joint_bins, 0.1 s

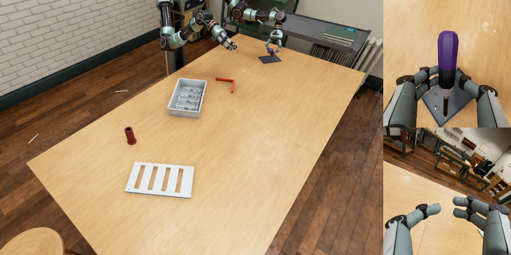R joints 30 29 106 16 -67 74, 701 -400 364, 92 -14 -36, 6 -87 49, 20, tips 0 -19 129, 12 18 131, -12 18 131. L joints 45 11 52 38 -90 6, 673 220 89, 17 -50 -85, -98 -20 -8, 24, tips 0 20 146, 12 -21 146, -12 -21 146. Torso joints 689. Base. Camera 1204 -1319 877, -45 53 -72, 77 64 -1

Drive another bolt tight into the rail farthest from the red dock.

128 128 128 128 128 128 39 128 128 128 128 128 128 128 128 128 129 128 127 128 128 127 19 128 128 128 128 128 128 128 128 128 128 128 128 128
